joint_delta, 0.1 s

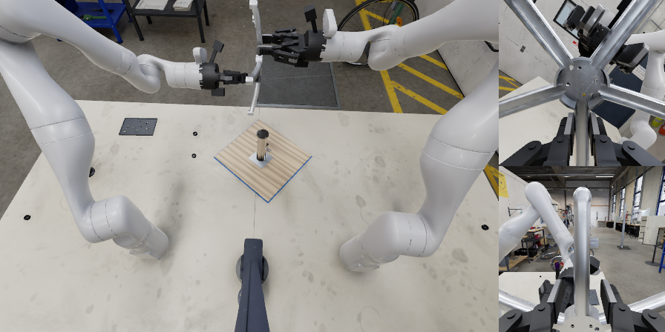R joints -5 30 -9 102 -89 85 -48, 501 -8 1201, 0 100 0, 100 0 0, 42. L joints -22 42 -31 111 -81 72 111, 474 27 1113, -1 -100 0, -81 0 59, 16. Camera -93 4 1570, 51 3 -86, 6 -100 0

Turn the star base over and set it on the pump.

R497500501500502504499500 L500499500500500500501484
